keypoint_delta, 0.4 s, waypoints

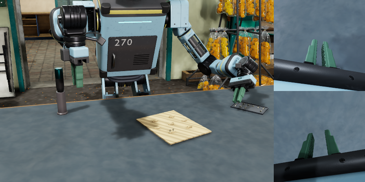R -193 275 888, 0 100 -1, 50 -1 -87, 26. L 453 453 1200, -41 60 -69, -60 39 70, 12. Base. Camera 513, 0 32 95, 100 0 0

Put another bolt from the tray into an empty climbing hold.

R500500500500500500500500500 L563527545483465483499488494
